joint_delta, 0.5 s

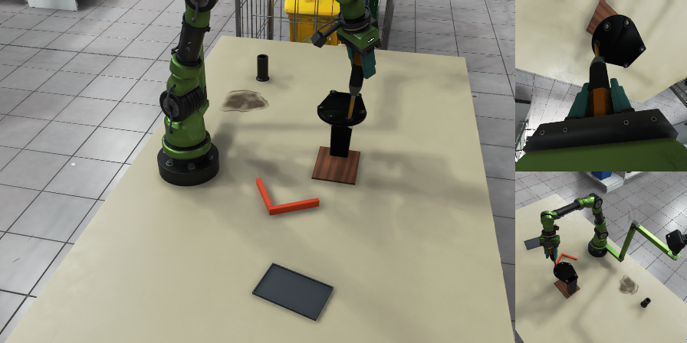R joints 22 12 21 78 -15 94 -74, 444 32 343, 21 30 -93, -68 73 8, 35. Camera 465 -1109 898, -19 77 -61, 97 23 -1

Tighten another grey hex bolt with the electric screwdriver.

R494458502553513442522467
